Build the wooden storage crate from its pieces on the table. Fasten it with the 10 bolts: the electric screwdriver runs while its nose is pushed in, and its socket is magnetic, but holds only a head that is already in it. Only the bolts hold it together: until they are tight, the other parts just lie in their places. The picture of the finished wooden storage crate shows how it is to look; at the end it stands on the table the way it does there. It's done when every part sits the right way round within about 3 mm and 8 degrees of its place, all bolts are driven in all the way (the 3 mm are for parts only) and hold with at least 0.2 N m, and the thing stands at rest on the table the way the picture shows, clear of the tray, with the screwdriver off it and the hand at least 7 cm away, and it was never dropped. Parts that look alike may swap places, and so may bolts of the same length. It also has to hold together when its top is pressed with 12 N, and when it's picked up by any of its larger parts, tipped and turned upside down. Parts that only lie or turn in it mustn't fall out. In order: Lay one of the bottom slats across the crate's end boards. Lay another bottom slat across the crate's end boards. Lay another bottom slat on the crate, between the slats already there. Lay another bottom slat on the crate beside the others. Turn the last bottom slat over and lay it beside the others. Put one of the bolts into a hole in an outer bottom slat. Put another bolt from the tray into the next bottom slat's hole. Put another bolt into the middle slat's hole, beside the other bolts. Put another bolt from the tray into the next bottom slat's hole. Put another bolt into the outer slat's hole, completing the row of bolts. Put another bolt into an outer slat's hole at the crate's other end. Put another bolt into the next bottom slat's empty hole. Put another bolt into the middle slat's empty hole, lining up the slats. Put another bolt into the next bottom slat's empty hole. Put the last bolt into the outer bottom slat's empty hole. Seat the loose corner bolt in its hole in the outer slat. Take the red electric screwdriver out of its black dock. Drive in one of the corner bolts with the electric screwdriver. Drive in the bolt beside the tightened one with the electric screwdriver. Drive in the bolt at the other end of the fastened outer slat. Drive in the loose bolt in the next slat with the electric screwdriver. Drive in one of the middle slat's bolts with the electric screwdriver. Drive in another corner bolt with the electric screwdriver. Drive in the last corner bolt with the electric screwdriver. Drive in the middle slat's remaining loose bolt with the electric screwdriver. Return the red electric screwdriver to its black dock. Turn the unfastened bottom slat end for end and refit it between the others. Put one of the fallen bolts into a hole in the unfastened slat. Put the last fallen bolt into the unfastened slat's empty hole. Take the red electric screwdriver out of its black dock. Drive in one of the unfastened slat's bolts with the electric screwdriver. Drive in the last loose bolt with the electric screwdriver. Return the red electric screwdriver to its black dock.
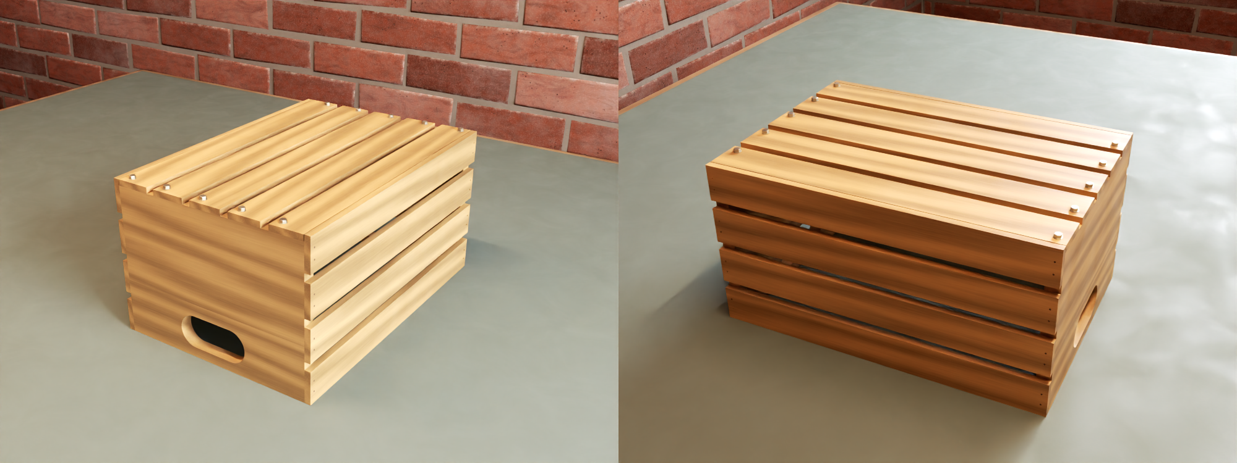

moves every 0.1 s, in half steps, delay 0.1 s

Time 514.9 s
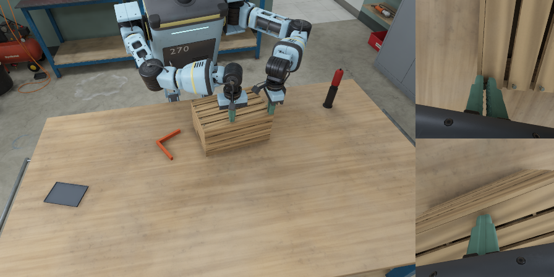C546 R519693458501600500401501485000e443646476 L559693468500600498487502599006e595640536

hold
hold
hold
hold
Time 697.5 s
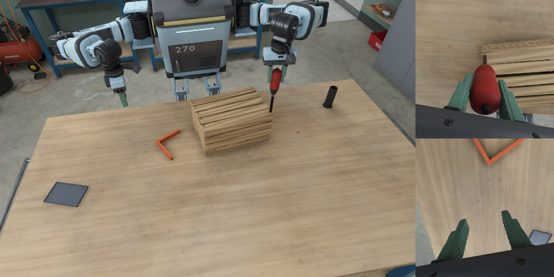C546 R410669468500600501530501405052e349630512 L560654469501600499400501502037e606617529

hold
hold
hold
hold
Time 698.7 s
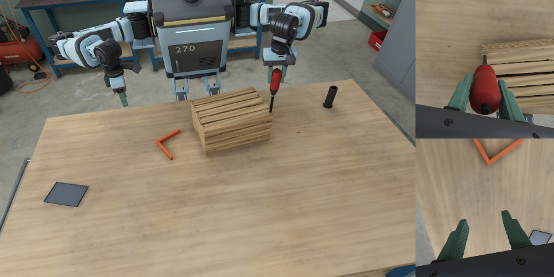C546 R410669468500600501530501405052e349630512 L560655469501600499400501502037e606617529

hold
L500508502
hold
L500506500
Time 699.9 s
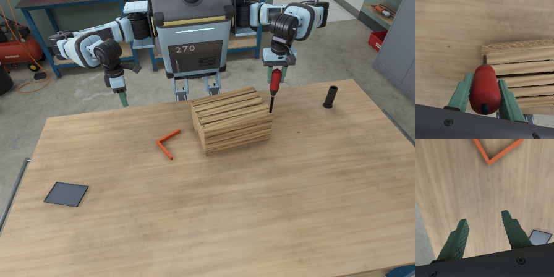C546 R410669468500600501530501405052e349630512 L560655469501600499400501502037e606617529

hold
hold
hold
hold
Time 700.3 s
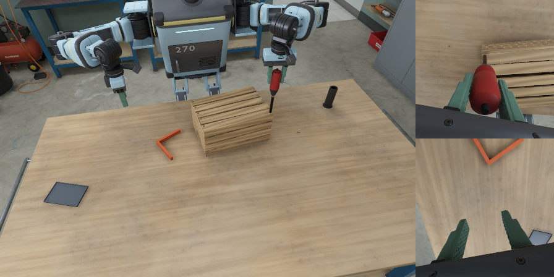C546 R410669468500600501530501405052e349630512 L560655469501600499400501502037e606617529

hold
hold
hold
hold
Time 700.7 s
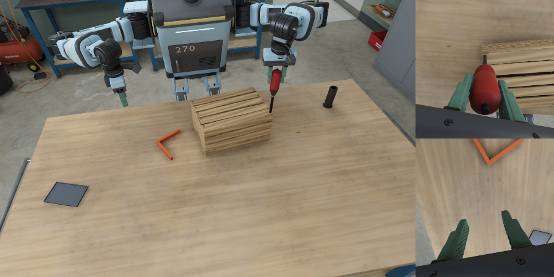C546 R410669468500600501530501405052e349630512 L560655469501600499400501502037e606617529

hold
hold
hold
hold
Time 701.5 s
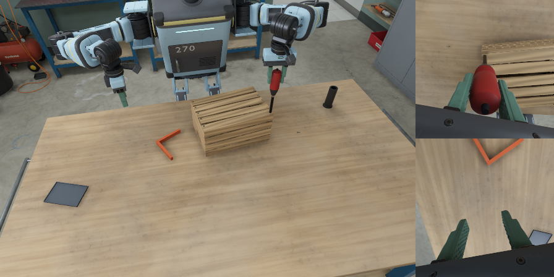C546 R410669468500600501530501405052e349630512 L560655469501600499400501502037e606617529

L497470506
L487462530
L480466555
L478484569
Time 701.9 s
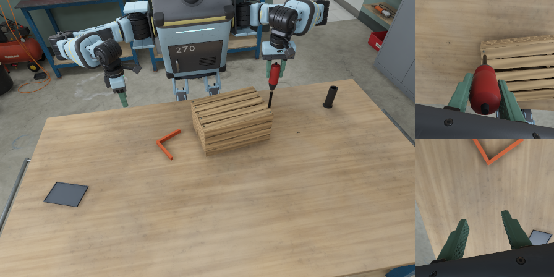C546 R410669467500600501530501405052e349630512 L558649473501600499400501502037e606616529

L478498569
L482506550e515498522
L489506529
L496502515
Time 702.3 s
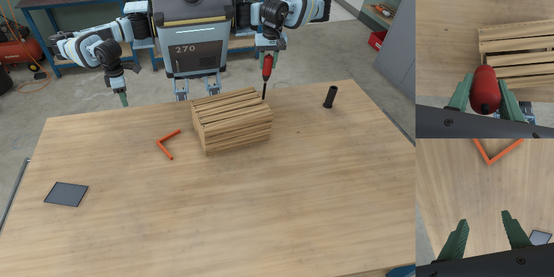C546 R410669468500600501530501405052e349630512 L554649485501600499400501502037e609615535

hold
L500498500
hold
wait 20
L500500504
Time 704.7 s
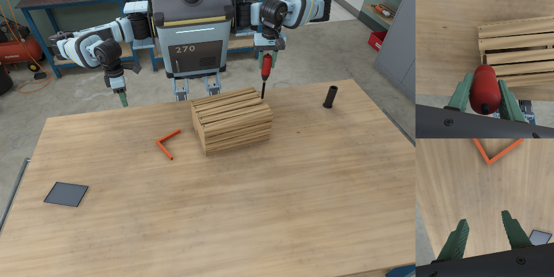C546 R410669468500600501530501405052e349630512 L553650487501600499400501502037e610615536

L501504508
L501506510
L501508510
L501508506
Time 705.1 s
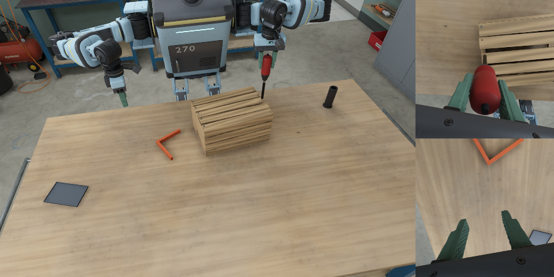C546 R410669468500600501530501405052e349630512 L554651489501600499400501502037e611616537

L498506504
L498506502
L500506500
L500506500
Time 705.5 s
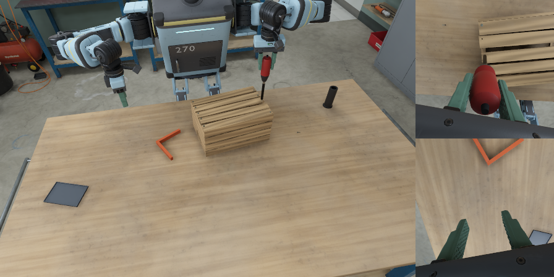C546 R410669468500600501530501405052e349630512 L554653489501600499400501502037e611617537

L500506500
L500506500
L500506500
hold
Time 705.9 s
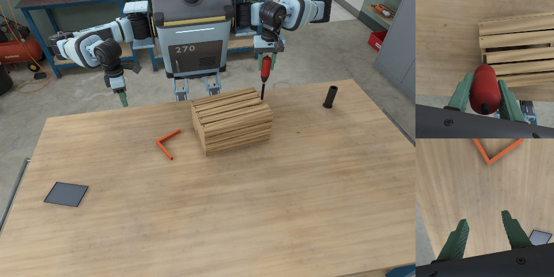C546 R410669468500600501530501405052e349630512 L554653489501600499400501502037e611617537

L500506500
hold
hold
L500504500
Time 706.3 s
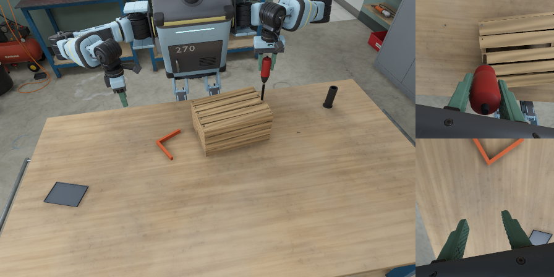C546 R410669468500600501530501405052e349630512 L554654489501600499400501502037e611617537

hold
hold
L500506500
hold
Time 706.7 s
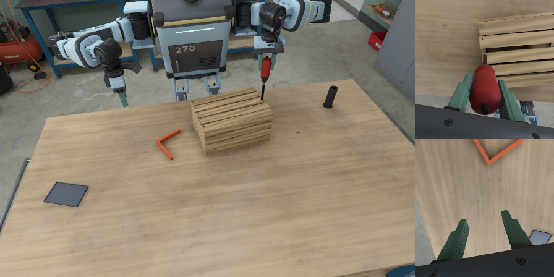C546 R410669468500600501530501405052e349630512 L554654489501600499400501502037e611617537

hold
hold
hold
hold
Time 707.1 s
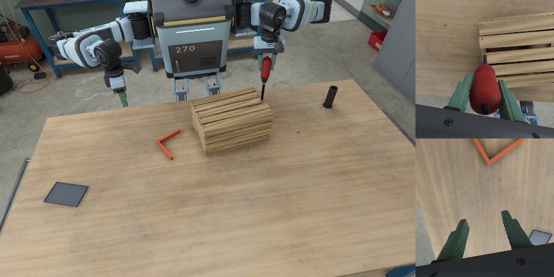C546 R410669468500600501530501405052e349630512 L554654489501600499400501502037e611617537

hold
hold
hold
hold
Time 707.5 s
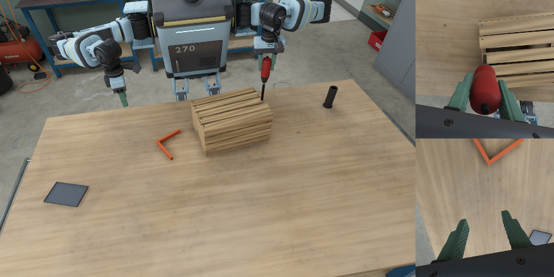C546 R410669468500600501530501405052e349630512 L554654489501600499400501502037e612617537

L500506500
hold
hold
hold
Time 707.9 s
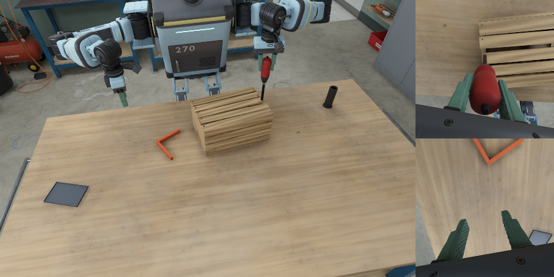C546 R410669468500600501530501405052e349630512 L554654489501600499400501502037e612617537

hold
L500506500
hold
hold
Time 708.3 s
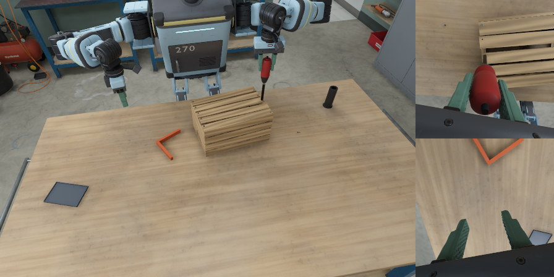C546 R410669468500600501530501405052e349630512 L554654489501600499400501502037e612617537

hold
hold
hold
hold
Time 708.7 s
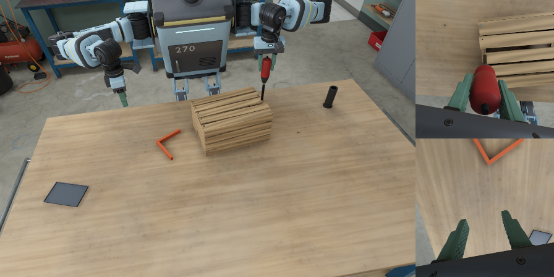C546 R410669468500600501530501405052e349630512 L554654489501600499400501502037e612617537

L500506500
hold
hold
hold
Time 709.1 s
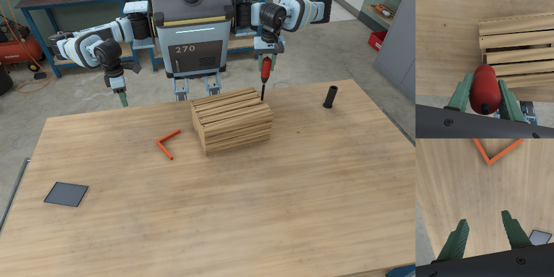C546 R410669468500600501530501405052e349630512 L554654489501600499400501502037e612618537

hold
L498506500
hold
hold
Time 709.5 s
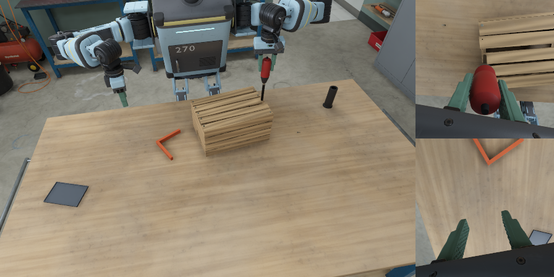C546 R410669468500600501530501405052e349630512 L554654489501600499400501502037e612618537

L500506500
hold
hold
hold
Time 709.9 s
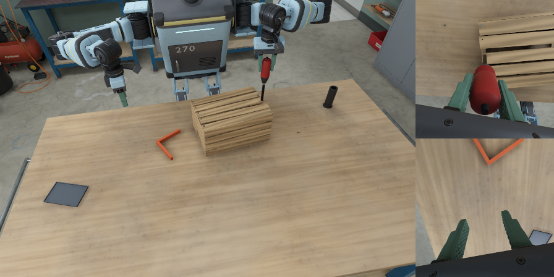C546 R410669468500600501530501405052e349630512 L554654489501600499400501502037e612618537

hold
hold
hold
L500506498
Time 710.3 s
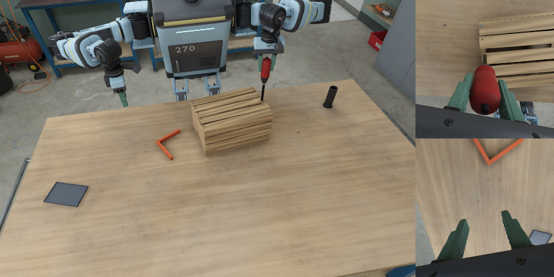C546 R410669468500600501530501405052e349630512 L554655489501600499400501502037e612618537

hold
hold
L500506500
hold
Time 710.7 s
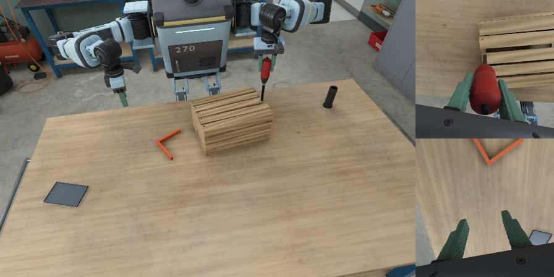C546 R410669468500600501530501405052e349630512 L554655489501600499400501502037e611618537

hold
hold
hold
L498506500
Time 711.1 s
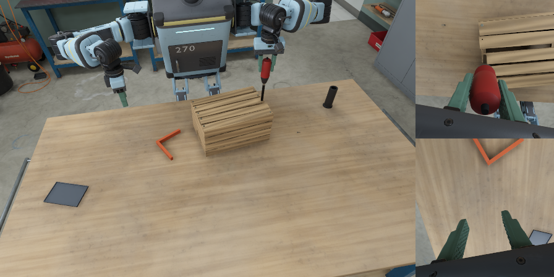C546 R410669468500600501530501405052e349630512 L554655489501600499400501502037e612618537

hold
hold
hold
L500506500
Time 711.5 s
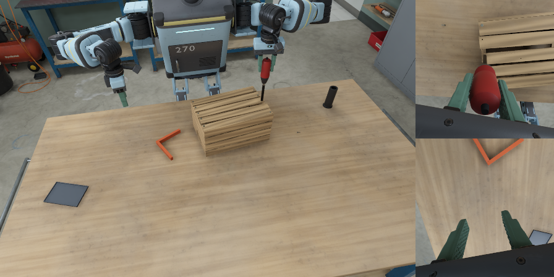C546 R410669468500600501530501405052e349630512 L554655489501600499400501502037e612618537

hold
hold
hold
hold
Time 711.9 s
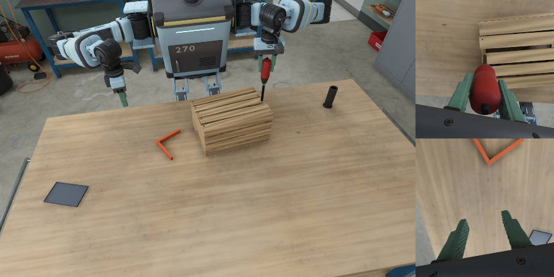C546 R410669468500600501530501405052e349630512 L554655489501600499400501501037e612618537

L500506500
hold
hold
hold
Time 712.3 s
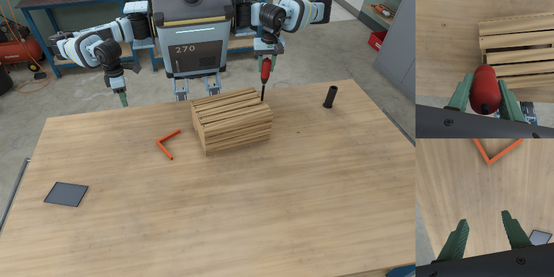C546 R410669468500600501530501405052e349630512 L554655489501600499400501502037e612618537

hold
hold
hold
hold
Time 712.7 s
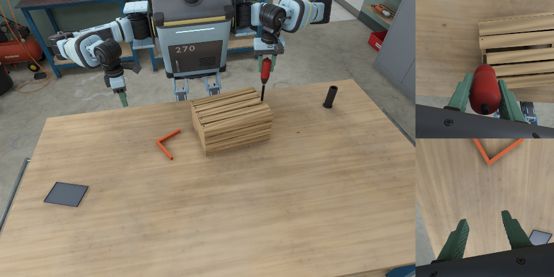C546 R410669468500600501530501405052e349630512 L554655489501600499400501502037e612618537

hold
hold
hold
hold
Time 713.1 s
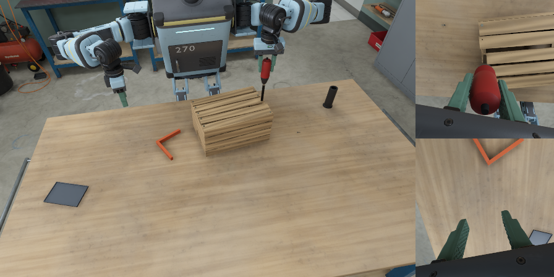C546 R410669468500600501530501405052e349630512 L554655489501600499400501502037e612618537

hold
hold
hold
hold
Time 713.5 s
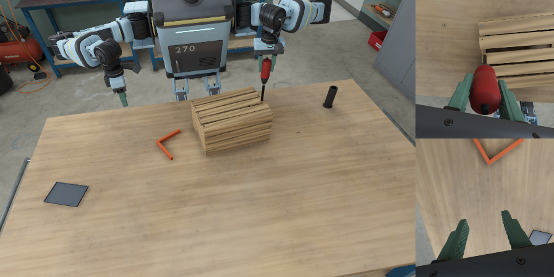C546 R410669468500600501530501405052e349630512 L554655489501600499400501502037e612618537

hold
hold
hold
hold
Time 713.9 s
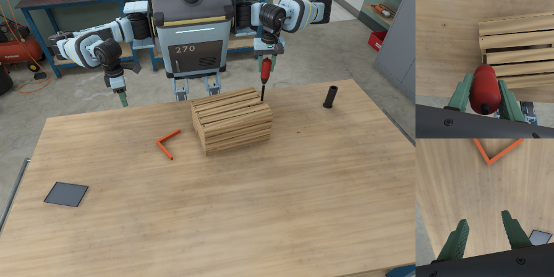C546 R410669468500600501530501405052e349630512 L554655489501600499400501502037e612618537

hold
hold
hold
hold
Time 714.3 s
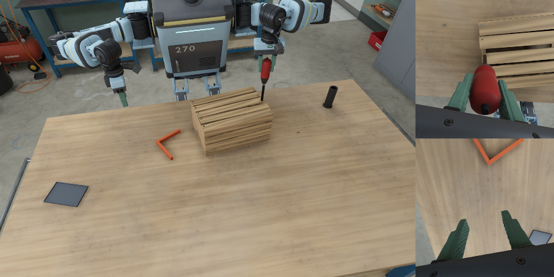C546 R410669468500600501530501405052e349630512 L554655489501600499400501502037e612618537

hold
hold
hold
hold
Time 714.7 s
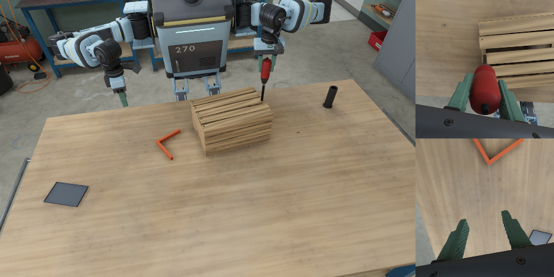C546 R410669468500600501530501405052e349630512 L554655489501600499400501502037e612618537

hold
hold
hold
hold
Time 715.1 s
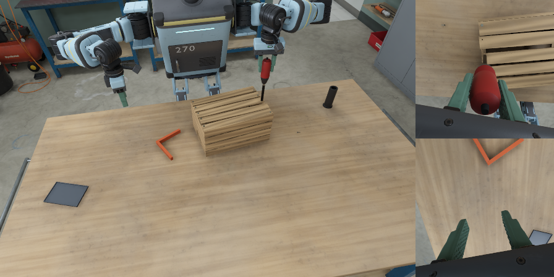C546 R410669468500600501530501405052e349630512 L554655489501600499400501502037e612618537

hold
hold
hold
hold
